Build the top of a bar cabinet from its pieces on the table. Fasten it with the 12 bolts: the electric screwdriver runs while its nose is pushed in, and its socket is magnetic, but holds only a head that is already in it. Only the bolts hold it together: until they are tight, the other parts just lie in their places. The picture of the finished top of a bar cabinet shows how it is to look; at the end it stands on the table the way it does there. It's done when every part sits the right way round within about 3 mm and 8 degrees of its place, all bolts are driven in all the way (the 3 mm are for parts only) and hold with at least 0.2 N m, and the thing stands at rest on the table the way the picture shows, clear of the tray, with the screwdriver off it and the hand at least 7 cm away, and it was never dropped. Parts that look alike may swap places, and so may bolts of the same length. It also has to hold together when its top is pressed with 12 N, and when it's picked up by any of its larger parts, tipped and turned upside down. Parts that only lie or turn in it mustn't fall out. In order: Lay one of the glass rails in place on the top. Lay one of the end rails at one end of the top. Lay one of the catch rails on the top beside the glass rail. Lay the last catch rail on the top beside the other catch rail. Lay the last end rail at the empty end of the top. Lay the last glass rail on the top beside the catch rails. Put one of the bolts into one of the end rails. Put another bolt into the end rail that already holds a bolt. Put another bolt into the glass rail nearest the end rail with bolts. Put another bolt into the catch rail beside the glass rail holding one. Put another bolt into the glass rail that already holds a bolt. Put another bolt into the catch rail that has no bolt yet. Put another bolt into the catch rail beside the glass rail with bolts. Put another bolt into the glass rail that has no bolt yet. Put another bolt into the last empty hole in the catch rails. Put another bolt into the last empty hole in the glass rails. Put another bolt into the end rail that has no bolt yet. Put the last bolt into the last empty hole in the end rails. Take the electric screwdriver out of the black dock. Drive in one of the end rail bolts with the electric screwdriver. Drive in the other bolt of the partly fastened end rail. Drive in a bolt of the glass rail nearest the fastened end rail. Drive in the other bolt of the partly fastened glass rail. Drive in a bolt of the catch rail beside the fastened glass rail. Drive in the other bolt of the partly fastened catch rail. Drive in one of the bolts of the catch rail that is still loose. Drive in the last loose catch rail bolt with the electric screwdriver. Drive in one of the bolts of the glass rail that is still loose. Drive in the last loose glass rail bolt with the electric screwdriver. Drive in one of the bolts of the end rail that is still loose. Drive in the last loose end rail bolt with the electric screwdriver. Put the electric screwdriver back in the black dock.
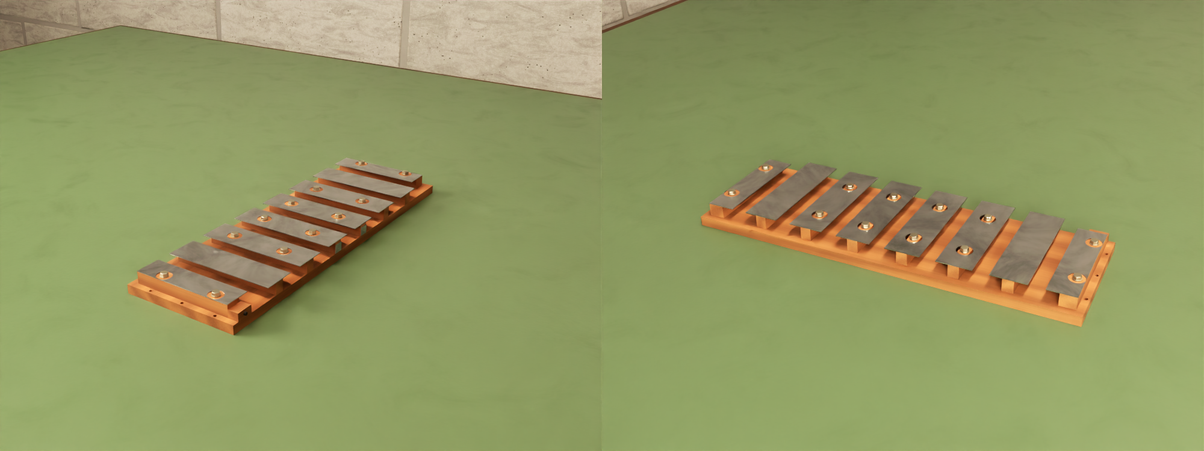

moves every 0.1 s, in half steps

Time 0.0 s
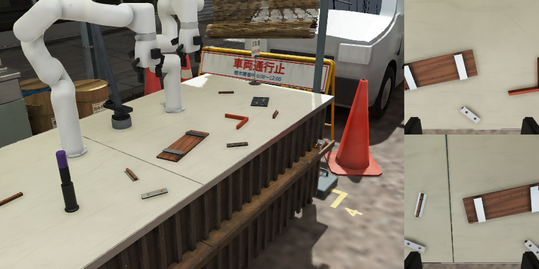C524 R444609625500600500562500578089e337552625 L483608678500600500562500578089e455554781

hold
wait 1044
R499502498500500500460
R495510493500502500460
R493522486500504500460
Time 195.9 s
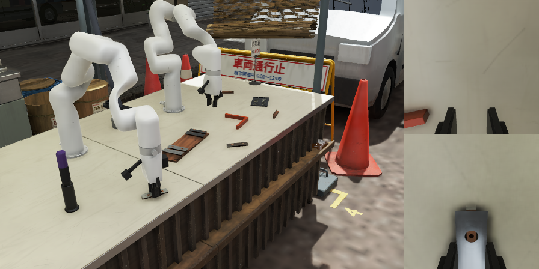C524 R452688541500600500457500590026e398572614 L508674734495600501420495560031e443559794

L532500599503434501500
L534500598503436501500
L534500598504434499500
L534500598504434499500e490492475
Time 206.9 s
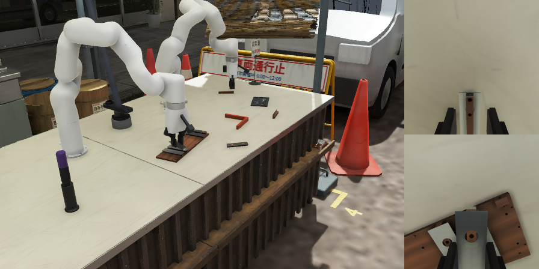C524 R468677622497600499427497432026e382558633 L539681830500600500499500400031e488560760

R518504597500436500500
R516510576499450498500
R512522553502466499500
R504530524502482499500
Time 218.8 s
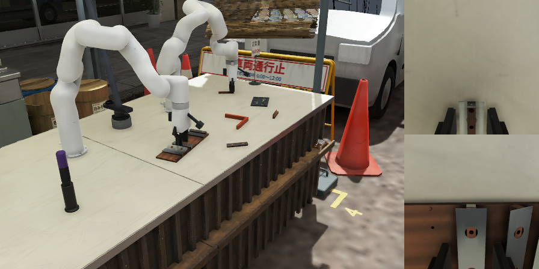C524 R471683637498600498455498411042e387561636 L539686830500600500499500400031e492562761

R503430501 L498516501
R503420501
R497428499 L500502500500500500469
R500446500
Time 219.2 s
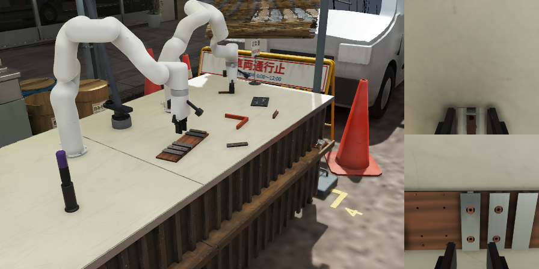C524 R471668637498600498455498411031e378557635 L539688830500600500499500400031e494563762

R501468502
R498486501
hold
hold
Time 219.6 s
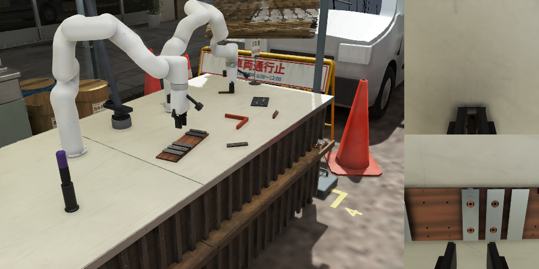C524 R471663637498600498455498411031e376556635 L539688830500600500500500400008e494563762

hold
hold
hold
hold
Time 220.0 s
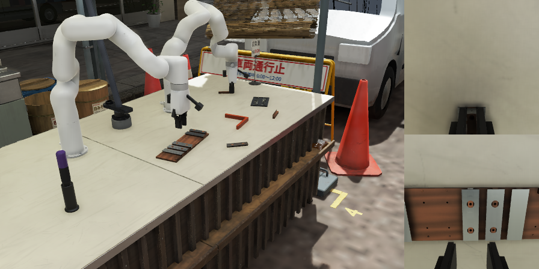C524 R471663637498600498455498411031e376556635 L539688830500600500500500400008e494563762

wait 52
R500500500500500500514
R503496498507502500500 L500484500
R507492493517504500500 L502464499
R512482482533512502500 L500454490498500501500
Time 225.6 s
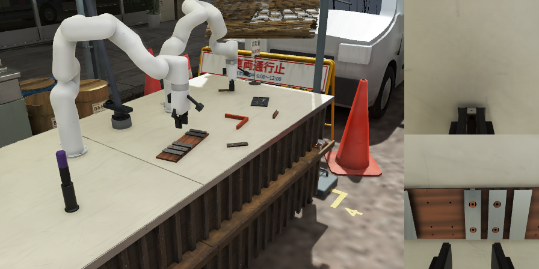C524 R472662636498600507453505412044e377556634 L539683830500600500500500400008e491562761

R517474476553518502500 L492456471493502505500
R526464467570522503500 L487464446487504506500
R528460466577522503500 L481474423480506509500
R532454466582524502500e551530450 L477480404477506513500
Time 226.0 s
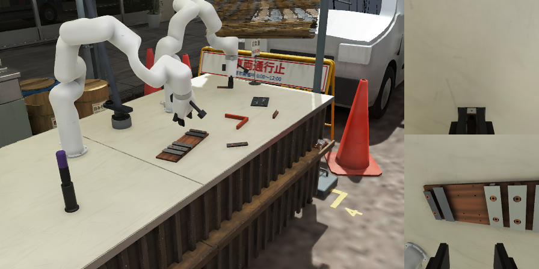C524 R477654630501584553440543433045e382559627 L536676817495599490497490401008e480556761

R533452460583526501500 L474480396476506514500
R533452460584526503500 L476482391474506515500
R530452460584524503500 L478484394474506515500
R528454466579522502500 L478484394475506513500
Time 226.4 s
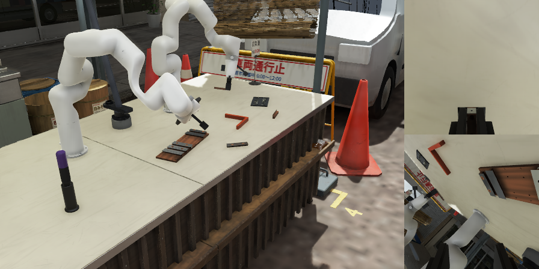C524 R484644622513541590431569479045e393568613 L531673794484595473494472404008e468553765

R527460469570522500500 L474484392476504514500
R525470495553516500500 L475484396476502514500
R522486519534510501500 L480482390476502514500
R517494535519504499500 L478482391476502514500
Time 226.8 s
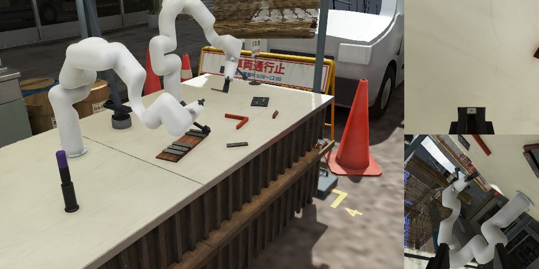C524 R489639622523510597430571509045e397575604 L526669771474587458496456410008e461552769

R509502528 L478482394477502516500
R503504515 L479484395477500516500
R501500509 L481484394479500515500
L479484393479498515500
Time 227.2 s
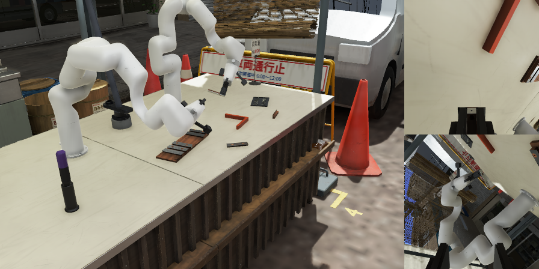C524 R490639625523508597430571511045e397575605 L521666749465576446501442418008e461552768

L480482397479496515500
L479482395477496516500
L480480397477496516500
L480480400477496516500
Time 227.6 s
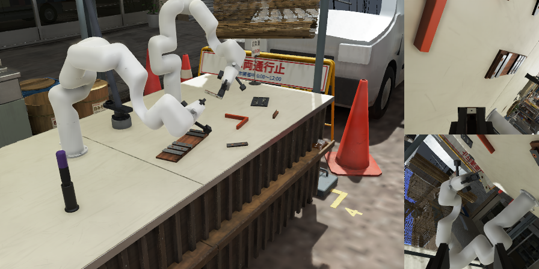C524 R490639625523508597430571511045e397575605 L517662727458562434511431429008e463552765

L479482395479494515500
L478484394480492516500
L479484395480492516500
L480486397478490518500
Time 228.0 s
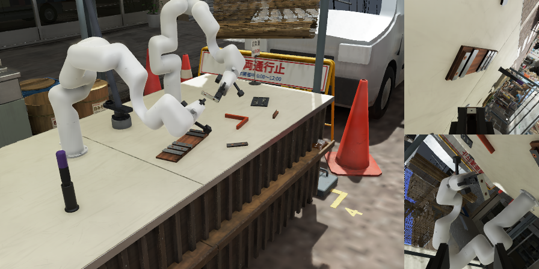C524 R490639625523508597430571511045e397575605 L512658704454546424523423440008e466552759

L480486397478490518500
L480484397480488516500
L481482399481488518500
L479484395479486519500e509510453
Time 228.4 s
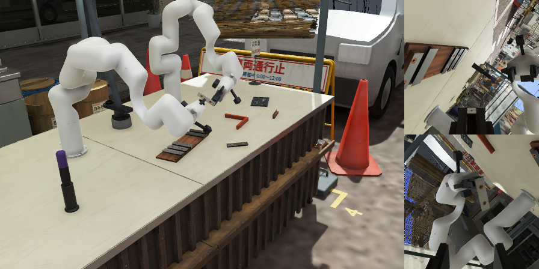C524 R490639625523509597430571511045e397575605 L508654682455528415537420453008e470554751

L479484395481484518500
L477484392482484520500
L479486393482482520500
L482486396482482520500
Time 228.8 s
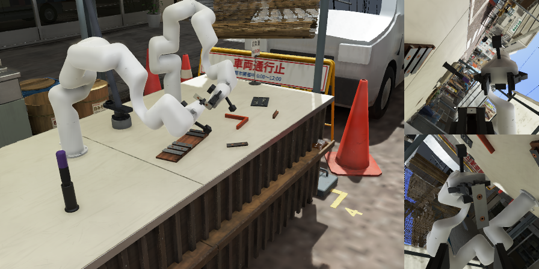C524 R490639625523509597430571511045e397575605 L503651659462511408553421469008e471556741

L482484393483482521500
L484484397483480521500
L485486408485480520500
L488490430489484515500
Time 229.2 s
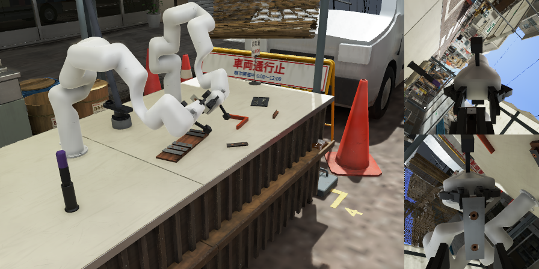C524 R490639625523509597430571511045e397575605 L499647638473495404567428485008e471559732

L493494454494488509500
L499500477497492507500
hold
hold
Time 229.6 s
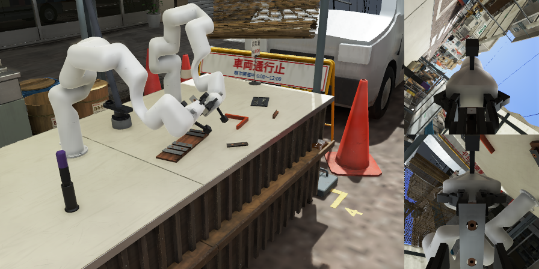C524 R490639625523508597430571511045e397575605 L498647634477492403571430489008e470560729

hold
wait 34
R503500508
R505502518501500502500
R505502525
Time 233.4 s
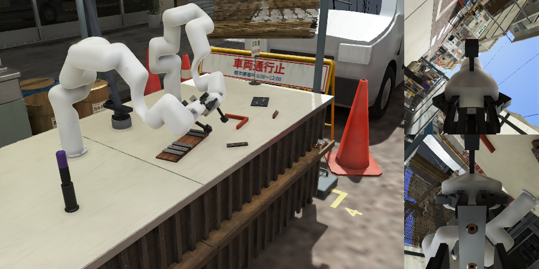C524 R491640628523508597429570511045e398575606 L498647634477492403571430489008e470560729

R506502523
R505500514
hold
hold
R500500500500500500460
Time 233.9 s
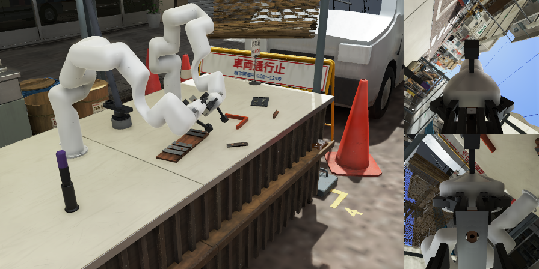C524 R491640630523508597429570511045e398575607 L498647634477492403571430489008e470560729

R500500500500500500460
R500500500500500500460
R500500500500500500460
hold
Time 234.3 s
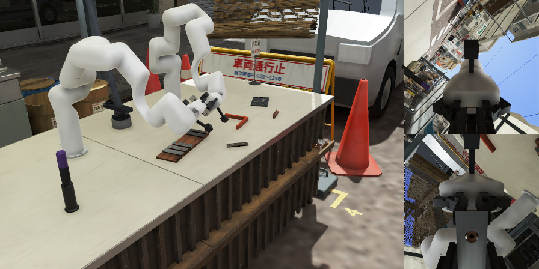C524 R491640630523508597429570511027e398575607 L499646634477492403571430489008e470560729

hold
hold
hold
hold
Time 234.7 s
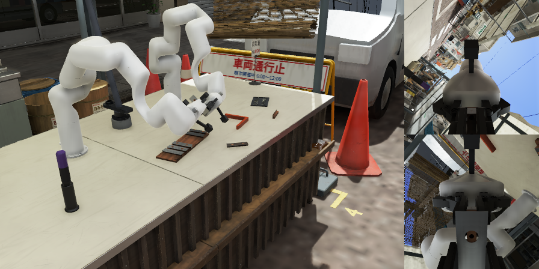C524 R491640630523508597429570511026e398575607 L499647634477492403571430489008e470560729

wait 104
L500500500500500500515
L500500500500500500512
hold
hold
